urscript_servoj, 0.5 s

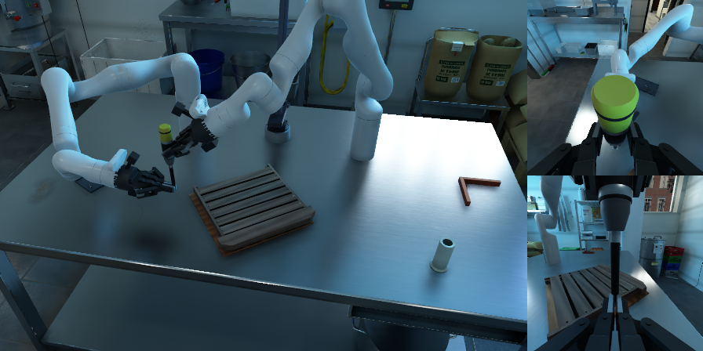R joints -59 91 -66 89 -6 59 115, 519 -243 124, 1 99 -11, 100 -1 0, 2. L joints 33 39 1 85 -72 43 -77, 519 -208 264, 6 -81 -58, -100 -8 0, 31. Camera 1415 219 914, -78 -15 -61, -19 98 0
servoj([-1.0340, 1.5901, -1.1462, 1.5585, -0.1102, 1.0311, 2.0017]) # right
rq_move(250) # right
servoj([0.5826, 0.6727, 0.0090, 1.4803, -1.2611, 0.7532, -1.3398]) # left
rq_move(161) # left

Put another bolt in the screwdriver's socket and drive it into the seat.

servoj([-1.0306, 1.5888, -1.1479, 1.5482, -0.1117, 1.0452, 1.9997]) # right
rq_move(255) # right
servoj([0.5933, 0.6666, 0.0162, 1.4784, -1.2491, 0.7457, -1.3628]) # left
rq_move(254) # left
